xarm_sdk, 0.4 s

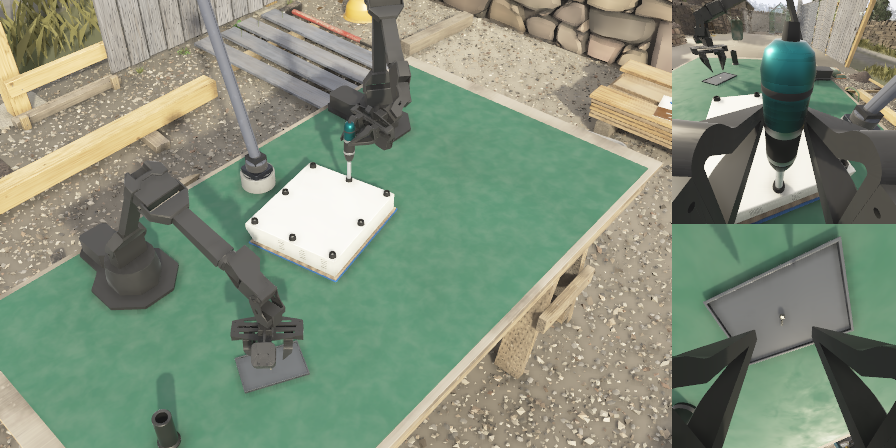R 518 -424 51, 0 0 -100, 72 70 0, 51. L 238 131 198, -12 -97 -21, -99 12 0, 31. Camera 1256 -977 1271, -51 53 -67, 73 69 -1
right.set_servo_cartesian([518.2, -423.8, 51.2, -179.8, 0.1, 134.1])
right.set_gripper_position(654)
left.set_servo_cartesian([237.7, 130.6, 198.5, 179.3, -77.7, -96.1])
left.set_gripper_position(394)

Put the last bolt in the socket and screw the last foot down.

right.set_servo_cartesian([516.9, -423.9, 34.7, -179.7, 0.1, 130.0])
right.set_gripper_position(514)
left.set_servo_cartesian([237.9, 130.6, 198.5, 178.9, -77.6, -95.7])
left.set_gripper_position(344)
